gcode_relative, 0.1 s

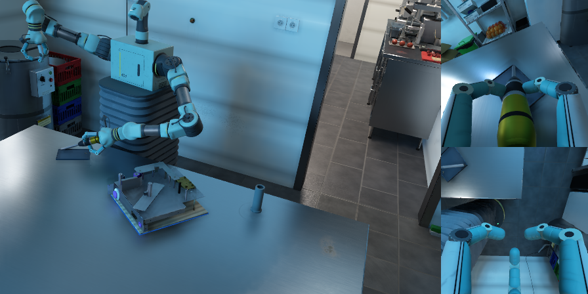R 356 -370 348, 0 0 -100, -34 -94 0, 36, tips 0 -26 133, 23 13 133, -22 13 133. L 443 25 67, 32 -85 -42, -92 -39 9, 28, tips 0 23 133, 17 -13 131, -21 -6 130. Base. Camera 1734 1353 1025, -80 -39 -46, -49 86 11

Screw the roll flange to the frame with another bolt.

T1 G91 G1 X0.0 Y0.0 Z0.0 A0.0 B0.0 C0.0 S36.0
T2 G91 G1 X-1.0 Y2.0 Z0.5 A0.0 B0.0 C0.0 S13.3
